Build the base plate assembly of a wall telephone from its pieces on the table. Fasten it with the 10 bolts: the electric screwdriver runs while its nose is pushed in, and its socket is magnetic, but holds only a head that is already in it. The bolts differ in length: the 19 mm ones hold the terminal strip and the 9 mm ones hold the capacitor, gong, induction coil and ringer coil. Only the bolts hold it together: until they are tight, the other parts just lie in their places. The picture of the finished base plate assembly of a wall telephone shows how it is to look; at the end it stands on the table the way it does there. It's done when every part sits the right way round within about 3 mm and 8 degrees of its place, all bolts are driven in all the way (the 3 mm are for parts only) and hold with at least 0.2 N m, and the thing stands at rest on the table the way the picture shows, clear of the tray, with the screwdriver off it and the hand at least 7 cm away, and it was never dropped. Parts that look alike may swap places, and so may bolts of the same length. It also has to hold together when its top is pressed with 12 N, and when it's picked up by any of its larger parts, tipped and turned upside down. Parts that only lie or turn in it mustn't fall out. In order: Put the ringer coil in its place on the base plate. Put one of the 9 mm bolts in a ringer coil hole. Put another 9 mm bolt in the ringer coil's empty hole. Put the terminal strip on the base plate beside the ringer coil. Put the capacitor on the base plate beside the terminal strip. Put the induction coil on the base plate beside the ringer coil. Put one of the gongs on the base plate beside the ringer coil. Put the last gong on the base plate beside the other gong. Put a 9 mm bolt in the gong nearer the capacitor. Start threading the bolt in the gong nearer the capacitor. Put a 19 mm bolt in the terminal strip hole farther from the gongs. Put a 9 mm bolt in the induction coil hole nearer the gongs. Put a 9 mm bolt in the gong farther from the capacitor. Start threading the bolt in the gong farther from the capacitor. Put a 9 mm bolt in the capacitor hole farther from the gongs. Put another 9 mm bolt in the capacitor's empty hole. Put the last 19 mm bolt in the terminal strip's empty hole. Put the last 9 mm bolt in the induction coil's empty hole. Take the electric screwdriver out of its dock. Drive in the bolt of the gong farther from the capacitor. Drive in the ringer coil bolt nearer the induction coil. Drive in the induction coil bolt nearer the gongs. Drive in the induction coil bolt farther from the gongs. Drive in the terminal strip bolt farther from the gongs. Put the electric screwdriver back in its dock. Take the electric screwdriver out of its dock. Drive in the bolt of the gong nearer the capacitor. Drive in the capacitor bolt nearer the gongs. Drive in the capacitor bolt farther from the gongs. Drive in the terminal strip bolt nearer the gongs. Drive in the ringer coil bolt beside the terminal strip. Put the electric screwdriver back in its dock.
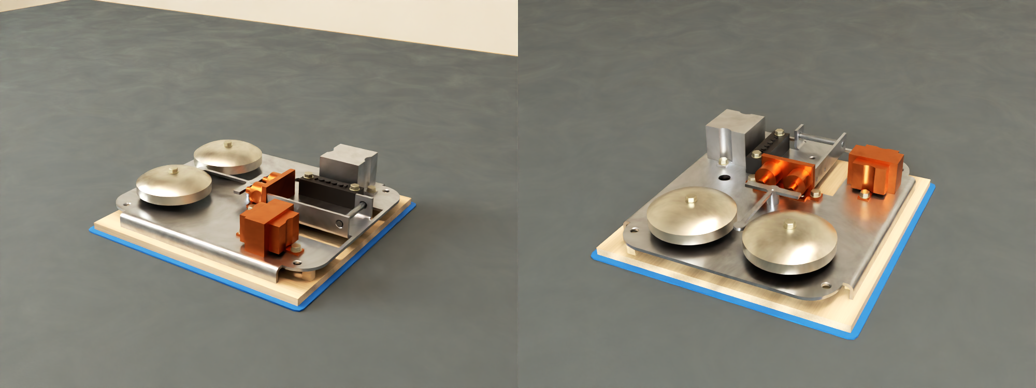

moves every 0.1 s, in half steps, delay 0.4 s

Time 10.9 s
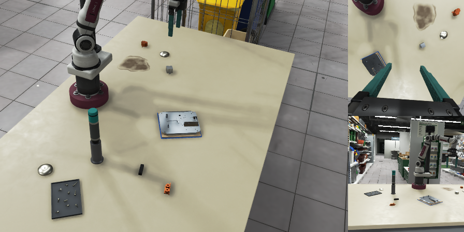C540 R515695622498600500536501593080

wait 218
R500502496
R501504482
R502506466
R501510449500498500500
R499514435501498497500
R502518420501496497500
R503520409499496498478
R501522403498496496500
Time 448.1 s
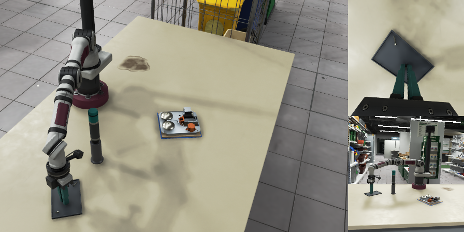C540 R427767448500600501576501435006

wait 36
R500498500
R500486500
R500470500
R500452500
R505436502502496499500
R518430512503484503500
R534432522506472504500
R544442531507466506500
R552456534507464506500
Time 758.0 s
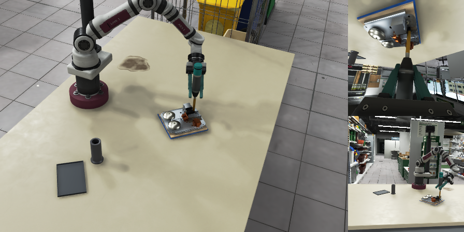C540 R539735559500559419600500500033

hold
hold
hold
hold
hold
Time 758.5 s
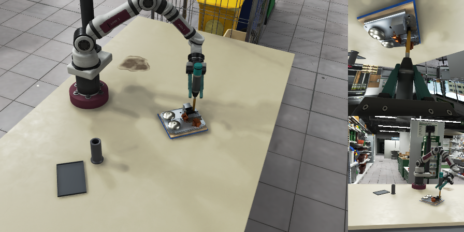C540 R539735559500559419600500500033

hold
hold
hold
hold
hold
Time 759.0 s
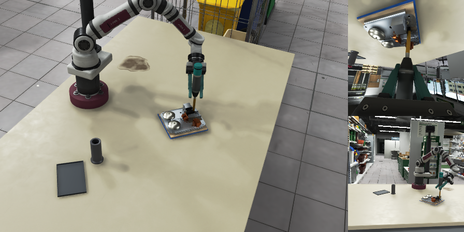C540 R539735559500559419600500500033

hold
hold
hold
hold
hold
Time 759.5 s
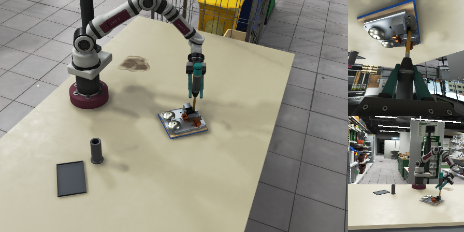C540 R539735559500559419600500500033

hold
hold
hold
hold
hold
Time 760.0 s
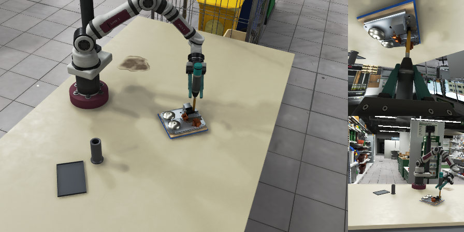C540 R539735559500559419600500500033

hold
hold
hold
hold
hold
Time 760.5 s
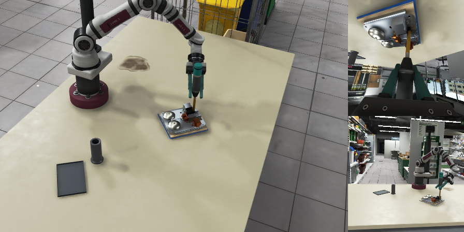C540 R539735559500559419600499500033

hold
hold
hold
R499498503
R498502501
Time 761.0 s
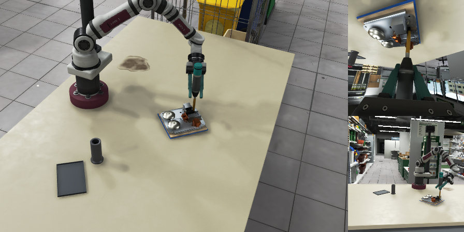C540 R539735559500559419600500500033

R500504500
R500504500
R499504503
R499504503
hold
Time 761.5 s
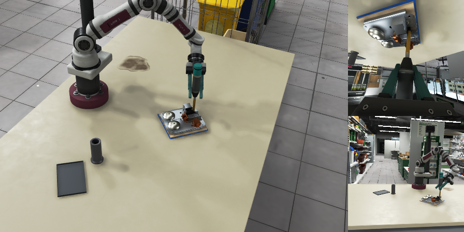C540 R539736559500559419600500500033

hold
hold
hold
R503502501500492500500
R506502499500478500500
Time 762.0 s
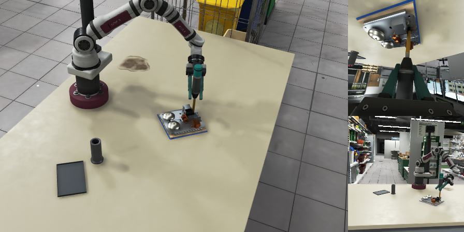C540 R539737559499558419600501500033

R511500500502468499500
R512500501500466500500
R512500503500466500500
R512498501500464500500
R510500502501470497500
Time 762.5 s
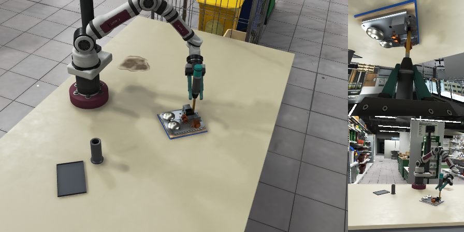C540 R539737559506558419600501508033

R505500502499482498500
R503500501500492500500
hold
hold
hold
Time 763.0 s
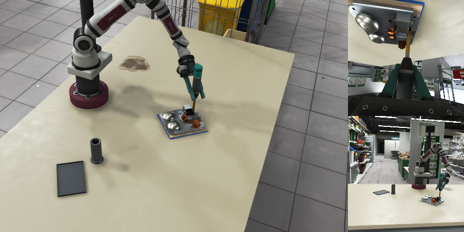C540 R542737560532558425592501540033

hold
hold
hold
hold
hold
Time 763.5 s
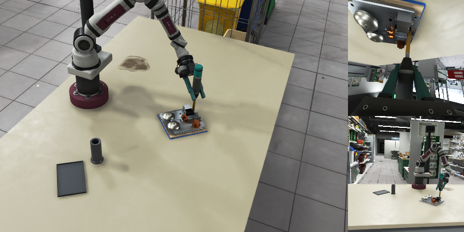C540 R543737560535558426590501543033

hold
hold
hold
hold
hold
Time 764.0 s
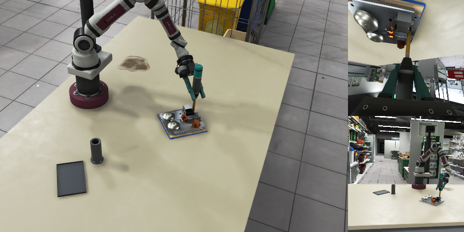C540 R543737560535558426590501543033

hold
hold
hold
hold
hold
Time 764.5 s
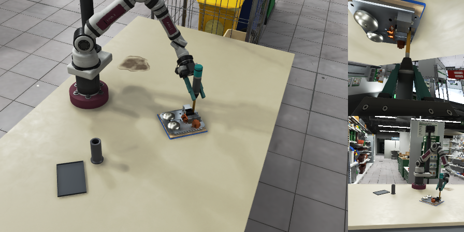C540 R543737560535558426590501543033

hold
hold
hold
hold
hold
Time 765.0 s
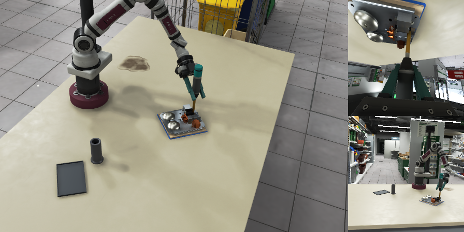C540 R543737560535558426590501543033

hold
hold
hold
hold
hold
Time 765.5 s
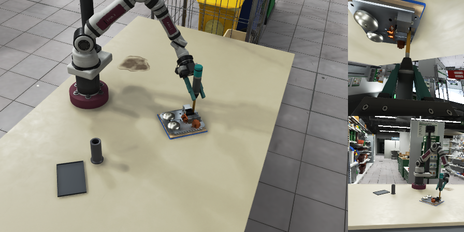C540 R543737560535558426590501543033

hold
hold
hold
hold
hold
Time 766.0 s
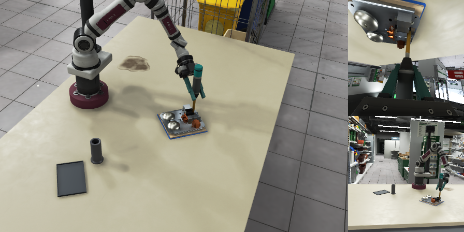C540 R543737560535558426590501543033

hold
hold
hold
hold
hold
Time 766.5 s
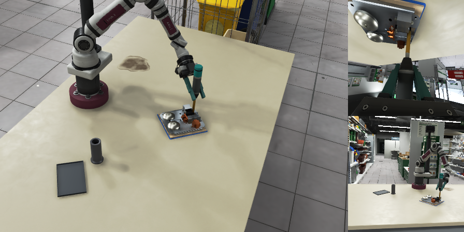C540 R543737560535558426590501543033

hold
hold
hold
hold
hold
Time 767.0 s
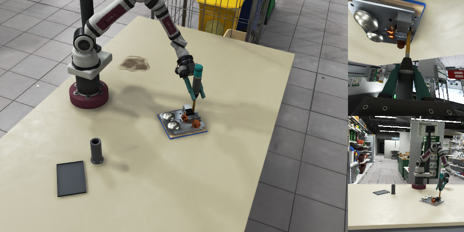C540 R543737560535558426590501543033

hold
hold
hold
hold
hold
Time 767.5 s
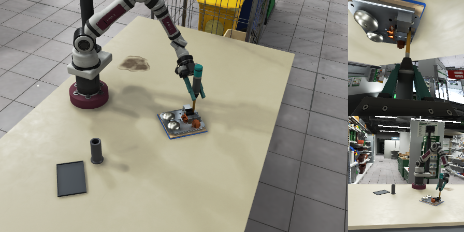C540 R543737560535558426590501543033

hold
hold
hold
hold
hold
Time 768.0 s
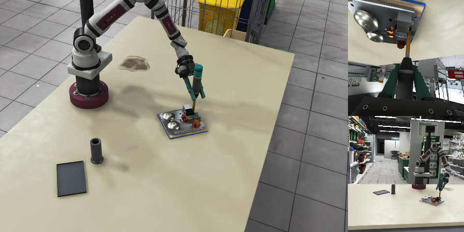C540 R543737560535558426590501543033

hold
hold
hold
hold
hold
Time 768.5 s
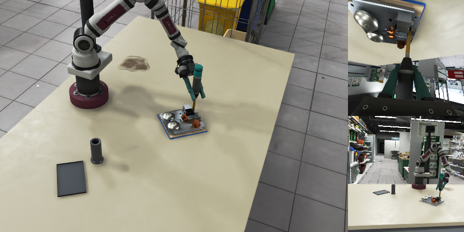C540 R543737560535558426590501543033

hold
hold
hold
hold
hold
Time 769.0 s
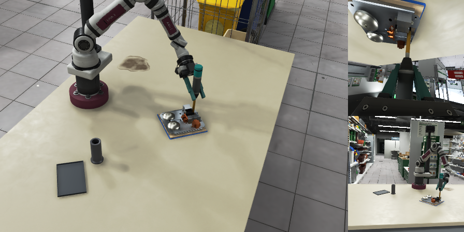C540 R543737560535558426590501543033

hold
hold
hold
hold
hold
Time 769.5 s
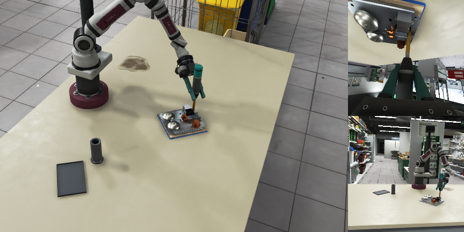C540 R543737560535558426590501543033

hold
hold
hold
hold
hold
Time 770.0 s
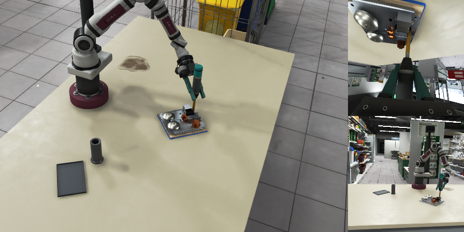C540 R543737560535558426590501543033

hold
hold
hold
hold
hold
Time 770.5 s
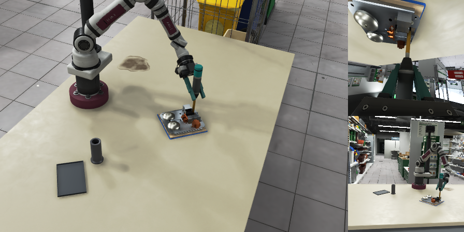C540 R543737560535558426590501543033

hold
hold
hold
R500500500503498497500
R497500499502498495500
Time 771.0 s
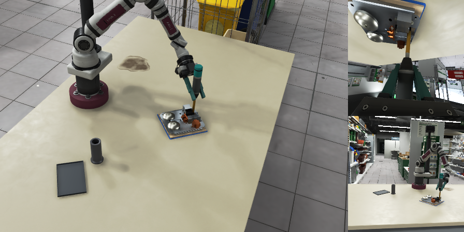C540 R543737560535558426590501543033

R497500499504500494500
R497500499504502494500
R495500498505502491500
R495500498505500491500
R495500498505500491500
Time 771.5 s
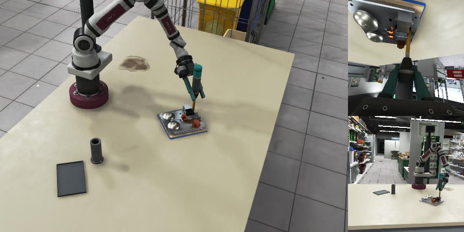C540 R543737560536558427590500544033

hold
hold
hold
hold
hold
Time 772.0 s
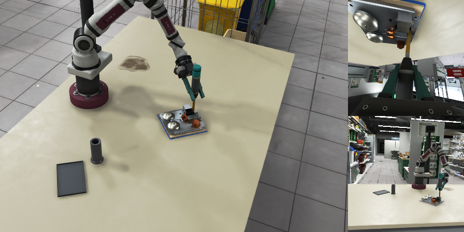C540 R542737560537558427590498544033

hold
hold
hold
hold
hold
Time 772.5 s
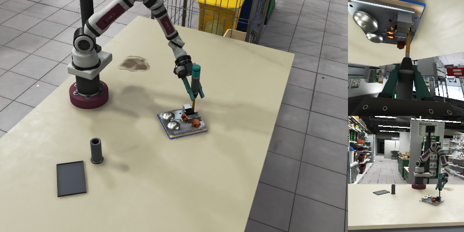C540 R542737560537558427590497544033

hold
hold
R499502498
hold
hold
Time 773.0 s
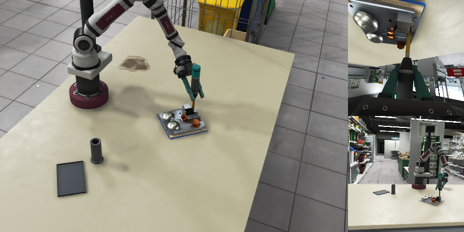C540 R542737560537558428590497544033

hold
hold
hold
hold
hold
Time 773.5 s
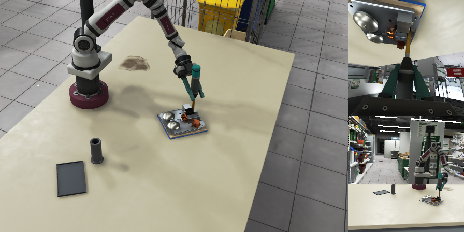C540 R542737560537558428590497544033

hold
hold
hold
hold
hold
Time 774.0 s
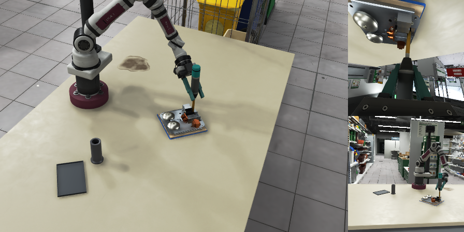C540 R542737560537558428590497544033

hold
hold
hold
hold
hold
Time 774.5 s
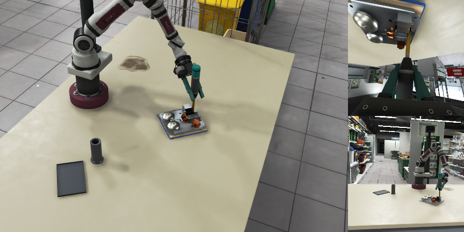C540 R542737560537558428590497544033

hold
hold
hold
hold
hold
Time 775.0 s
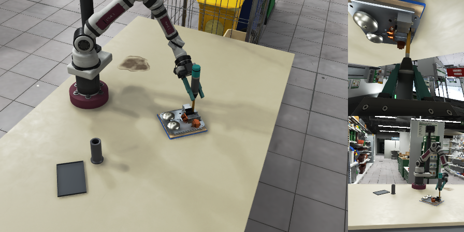C540 R542737560537558428590497544033

hold
hold
hold
hold
hold
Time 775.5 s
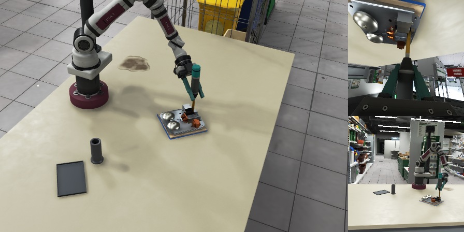C540 R542737560537558428590497544033

hold
hold
hold
hold
hold
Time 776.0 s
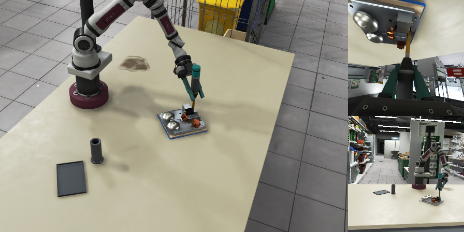C540 R542737560537558428590497544033

hold
hold
hold
hold
hold
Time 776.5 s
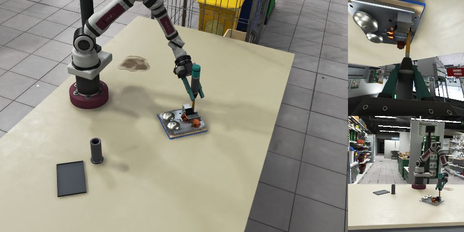C540 R542737560537558428590497544033

hold
hold
hold
hold
hold
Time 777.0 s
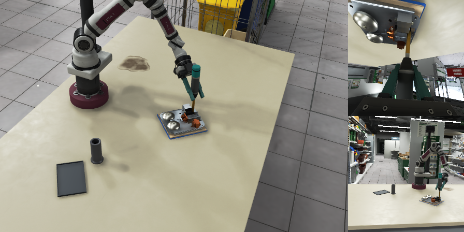C540 R542737560537558428590497544033

hold
hold
hold
hold
hold
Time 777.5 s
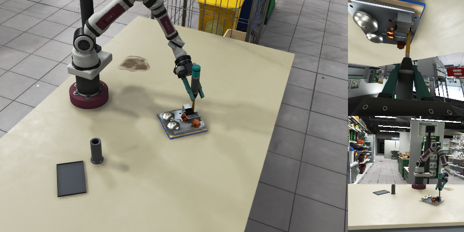C540 R542737560537558428590497544033

hold
hold
hold
hold
hold
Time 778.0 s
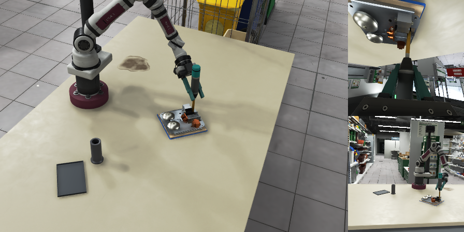C540 R542737560537558428590497544033

hold
hold
hold
hold
hold
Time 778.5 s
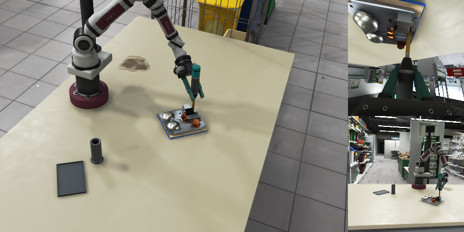C540 R542737560537558428590497544033

hold
hold
hold
hold
hold
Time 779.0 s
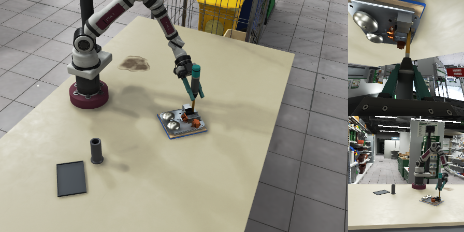C540 R542737560537558428590497544033

hold
hold
R499504498
R501506497
R501508497
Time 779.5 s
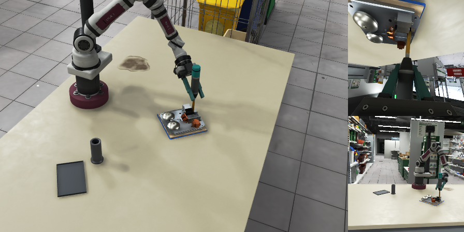C540 R542737560537558428590497544033

R498508496
R498510496
R498510496
R500512496
hold
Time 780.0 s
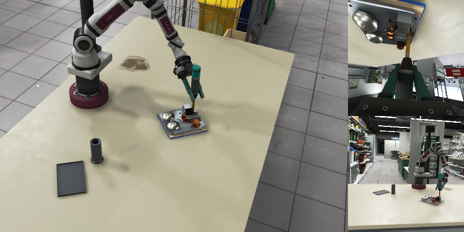C540 R542737560538558428590497544033

R498510496
hold
hold
hold
hold
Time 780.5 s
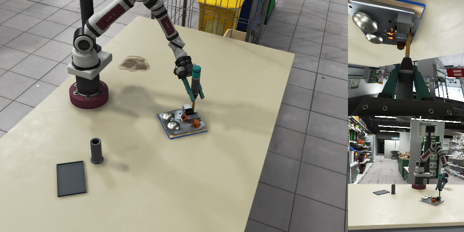C540 R542738560537558428590498544033

hold
hold
hold
hold
hold
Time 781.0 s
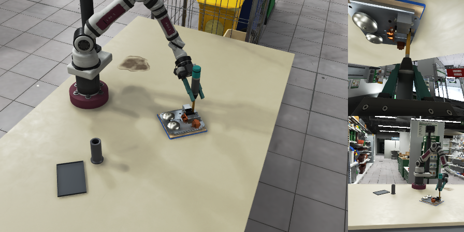C540 R542738560537558428590498544033

hold
hold
hold
hold
hold
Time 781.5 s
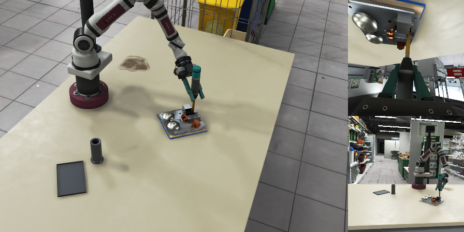C540 R542738560537558427590498544033

hold
hold
hold
hold
hold
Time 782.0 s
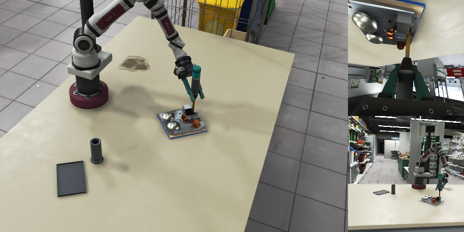C540 R542738560537558427590498544033

hold
hold
hold
hold
hold
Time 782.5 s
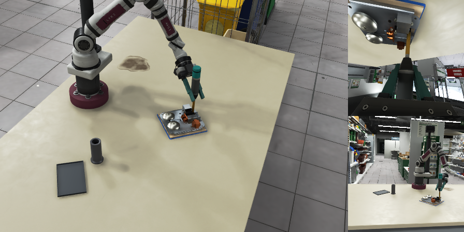C540 R542738560537558427590498544033

hold
hold
hold
hold
hold
